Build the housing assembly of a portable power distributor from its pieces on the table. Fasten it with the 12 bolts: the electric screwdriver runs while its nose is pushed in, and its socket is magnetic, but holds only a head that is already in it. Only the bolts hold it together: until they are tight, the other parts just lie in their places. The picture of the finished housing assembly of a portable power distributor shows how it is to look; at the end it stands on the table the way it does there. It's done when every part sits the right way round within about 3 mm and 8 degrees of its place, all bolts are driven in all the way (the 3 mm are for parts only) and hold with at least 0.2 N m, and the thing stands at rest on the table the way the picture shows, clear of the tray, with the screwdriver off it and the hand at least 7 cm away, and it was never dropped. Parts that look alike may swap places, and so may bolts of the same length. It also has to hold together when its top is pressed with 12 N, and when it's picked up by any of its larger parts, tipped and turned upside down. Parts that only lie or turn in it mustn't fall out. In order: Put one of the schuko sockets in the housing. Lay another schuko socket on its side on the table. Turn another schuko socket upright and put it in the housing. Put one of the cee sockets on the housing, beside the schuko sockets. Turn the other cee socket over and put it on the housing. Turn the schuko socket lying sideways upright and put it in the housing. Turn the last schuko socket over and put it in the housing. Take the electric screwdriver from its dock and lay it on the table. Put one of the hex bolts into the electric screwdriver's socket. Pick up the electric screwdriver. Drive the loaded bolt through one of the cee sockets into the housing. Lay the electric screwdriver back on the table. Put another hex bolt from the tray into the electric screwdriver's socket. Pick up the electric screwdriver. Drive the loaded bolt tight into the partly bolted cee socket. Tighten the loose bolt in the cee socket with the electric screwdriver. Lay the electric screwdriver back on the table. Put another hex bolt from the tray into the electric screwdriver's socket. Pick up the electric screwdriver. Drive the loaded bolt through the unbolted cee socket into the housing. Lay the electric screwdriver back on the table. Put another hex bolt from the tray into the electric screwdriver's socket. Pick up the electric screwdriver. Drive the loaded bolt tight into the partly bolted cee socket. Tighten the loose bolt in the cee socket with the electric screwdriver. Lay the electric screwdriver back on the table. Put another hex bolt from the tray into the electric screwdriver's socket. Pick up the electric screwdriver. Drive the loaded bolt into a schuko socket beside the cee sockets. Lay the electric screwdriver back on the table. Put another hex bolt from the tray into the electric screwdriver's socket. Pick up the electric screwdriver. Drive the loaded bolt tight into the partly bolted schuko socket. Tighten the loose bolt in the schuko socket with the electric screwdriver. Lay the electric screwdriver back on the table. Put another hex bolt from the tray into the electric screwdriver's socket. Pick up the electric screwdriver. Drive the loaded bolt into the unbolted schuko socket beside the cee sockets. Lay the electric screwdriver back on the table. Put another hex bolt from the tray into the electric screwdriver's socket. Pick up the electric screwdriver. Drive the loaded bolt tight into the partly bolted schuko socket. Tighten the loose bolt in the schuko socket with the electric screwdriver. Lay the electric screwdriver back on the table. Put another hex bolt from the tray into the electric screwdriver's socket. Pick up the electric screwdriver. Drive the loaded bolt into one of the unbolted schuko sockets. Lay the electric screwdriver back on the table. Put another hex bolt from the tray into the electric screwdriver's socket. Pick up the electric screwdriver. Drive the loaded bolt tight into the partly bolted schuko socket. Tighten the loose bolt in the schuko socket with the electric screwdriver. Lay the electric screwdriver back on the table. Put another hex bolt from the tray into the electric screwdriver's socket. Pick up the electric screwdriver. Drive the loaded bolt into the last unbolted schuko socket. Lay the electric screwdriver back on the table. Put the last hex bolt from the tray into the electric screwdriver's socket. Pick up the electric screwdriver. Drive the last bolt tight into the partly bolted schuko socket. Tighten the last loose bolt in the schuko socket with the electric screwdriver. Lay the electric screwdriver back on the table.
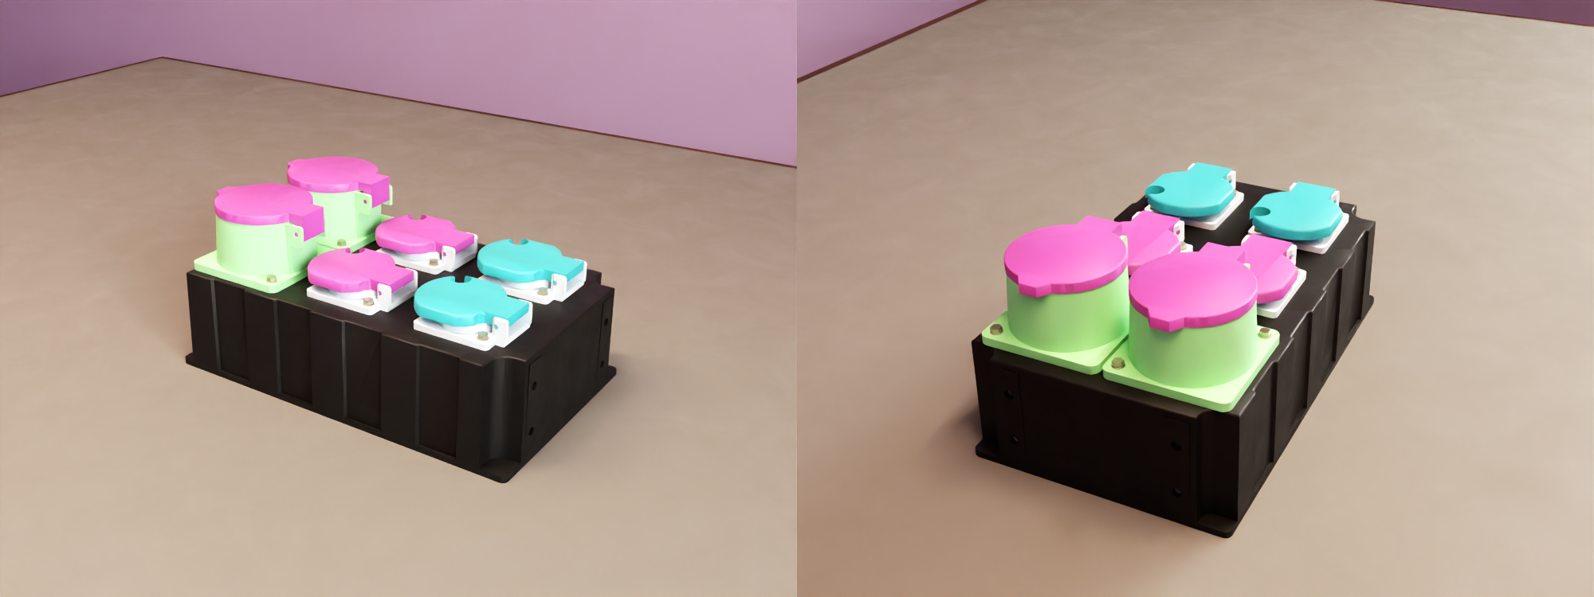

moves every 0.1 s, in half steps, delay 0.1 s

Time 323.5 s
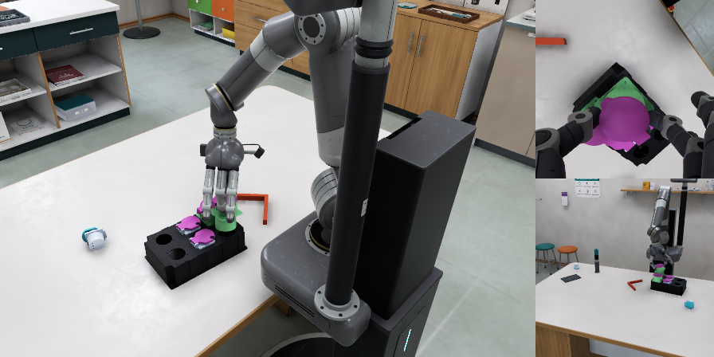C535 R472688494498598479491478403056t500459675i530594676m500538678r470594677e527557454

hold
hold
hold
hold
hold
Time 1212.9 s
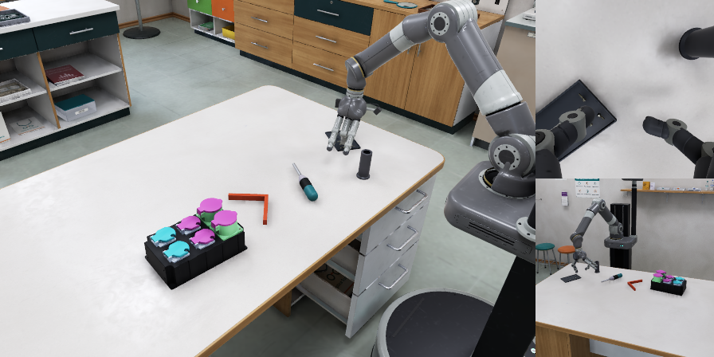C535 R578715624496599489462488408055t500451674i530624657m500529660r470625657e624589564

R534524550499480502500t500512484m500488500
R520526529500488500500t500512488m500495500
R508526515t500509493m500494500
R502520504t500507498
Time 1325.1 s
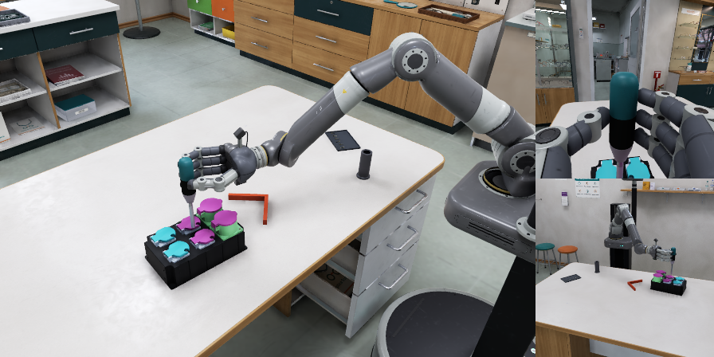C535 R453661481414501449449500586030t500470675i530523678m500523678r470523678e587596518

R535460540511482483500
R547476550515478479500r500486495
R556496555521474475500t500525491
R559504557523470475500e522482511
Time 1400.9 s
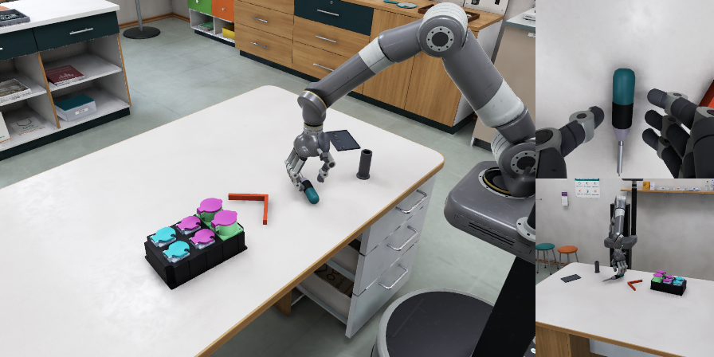C535 R535713554500600500403500474054t500460676i530538678m500537678r470537678e601581518

R503540500
R503540500
R503528500
R503518500
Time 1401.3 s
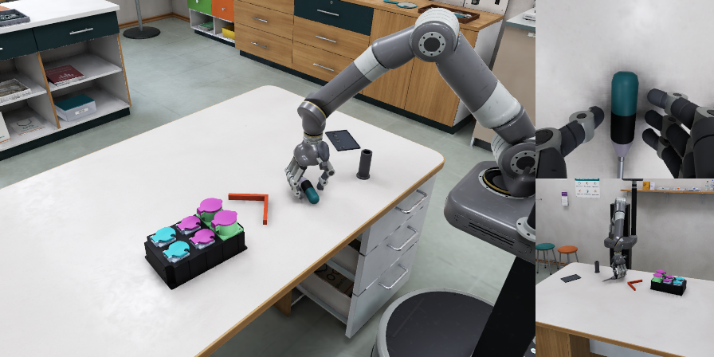C535 R535721554500600500403500474054t500460676i530538678m500537678r470537678e598584519

R501510498
hold
hold
Rt500504500i500495500m500495500r500495500
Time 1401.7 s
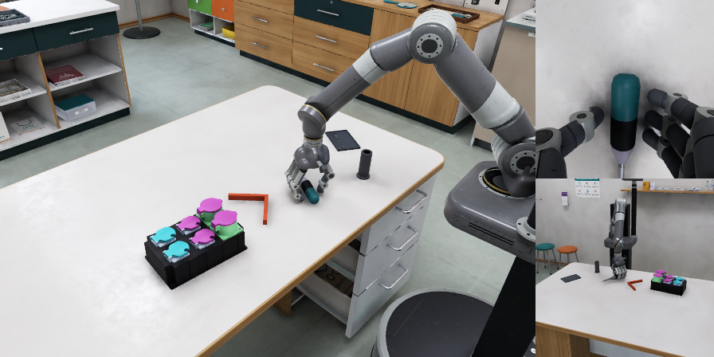C535 R535723554500600500403500474054t500460676i530538678m500537678r470537678e597585520

hold
Rt500505500i500495500m500495500r500495500
Rt500504500i500495500m500495500r500495500
Rt500505500i500495500m500495500r500495500
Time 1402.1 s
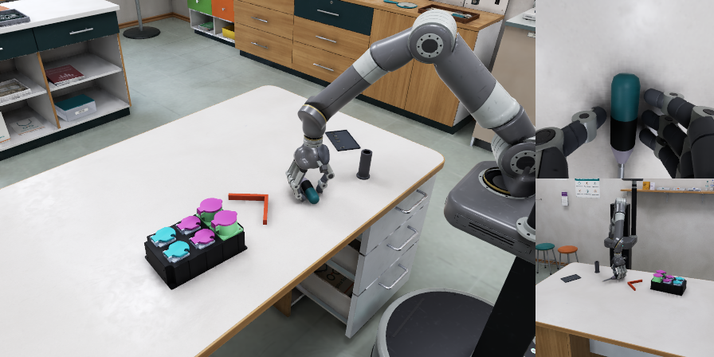C535 R535723554500600500403500474044t500465676i530532678m500532678r470531678e597585520

Rt500504500i500495500m500495500r500495500
Rt500504500i500495500m500495500r500495500
Rt500504500i500495500m500495500r500495500
Rt500504500i500495500m500495500r500495500
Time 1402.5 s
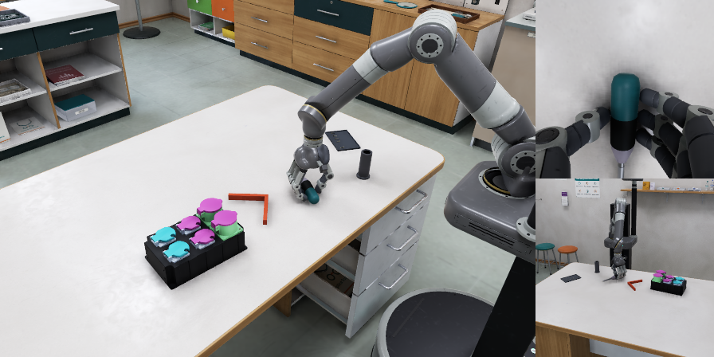C535 R535723554500600500403500474035t500469676i530527678m500527678r470526678e597585520

Rt500501500i500499500m500499500r500499500
R502500501t500510497i500495498m500495498r500495498
Rt500520493i500490497m500490497r500490497
Rt500525490i500487495m500487495r500487495
Rr500487496
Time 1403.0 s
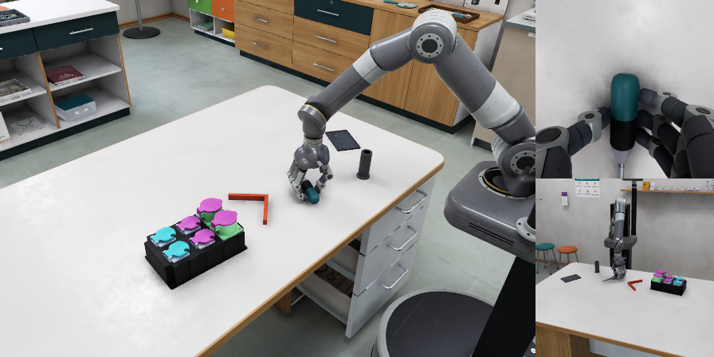C535 R535723554500600500403500474030t500472675i530525678m500525678r470525678e597585520

Rt500524491i500486496m500486496r500485496
Rm500486496
Rr500485495
hold
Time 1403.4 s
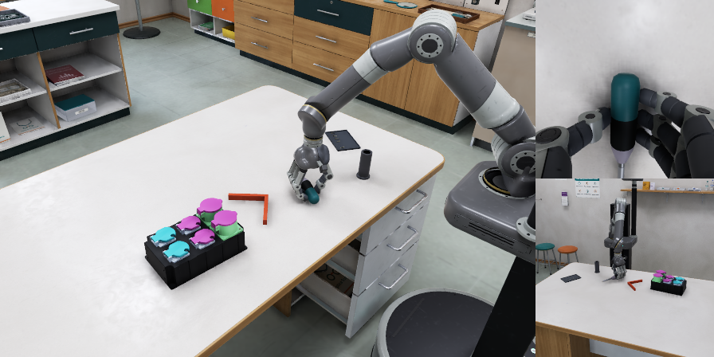C535 R535723554500600500403500474030t500472675i530525678m500525678r470525678e597585520

hold
hold
hold
hold
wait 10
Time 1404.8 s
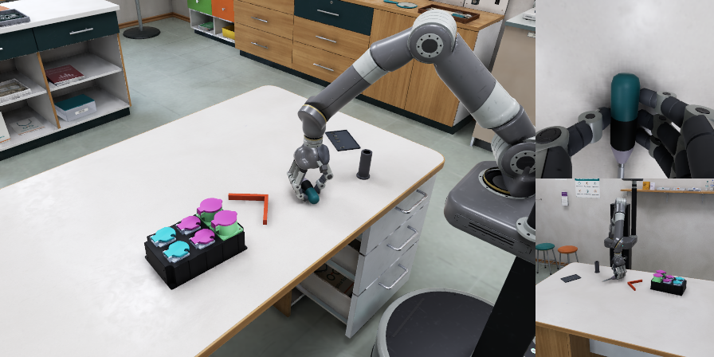C535 R535723554500600500403500474030t500472675i530525678m500525678r470525678e597585520

hold
hold
hold
hold
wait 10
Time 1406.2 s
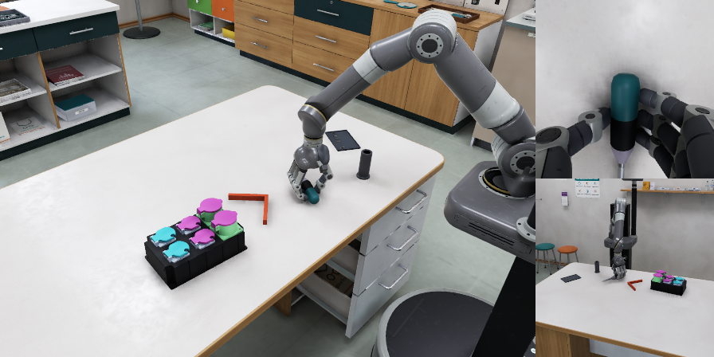C535 R535723554500600500403500474030t500472675i530525678m500525678r470525678e597585520

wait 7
Rt500523492
hold
hold
hold
hold
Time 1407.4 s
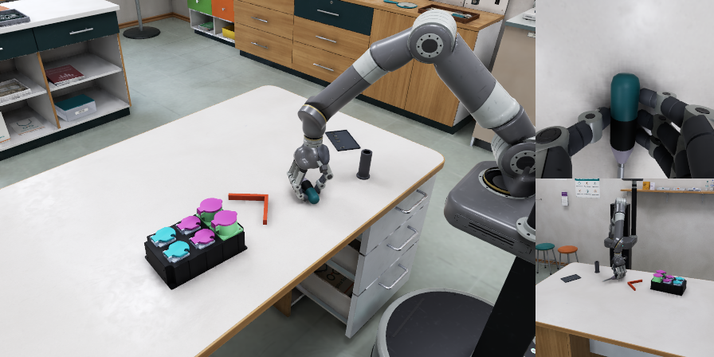C535 R535723554500600500403500474030t500471675i530524678m500524678r470524678e597585520

hold
hold
hold
hold
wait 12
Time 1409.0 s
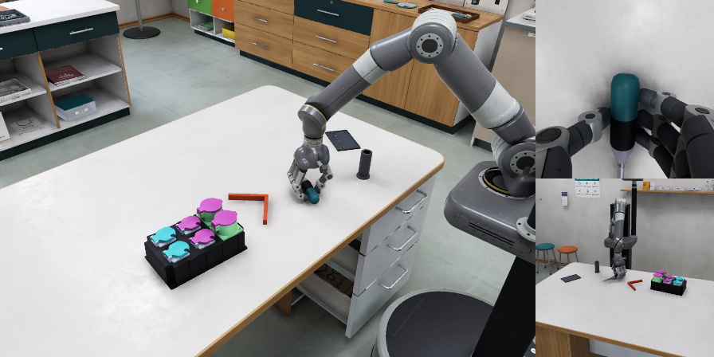C535 R535723554500600500403500474030t500471675i530524678m500524678r470524678e597585520

hold
hold
hold
hold
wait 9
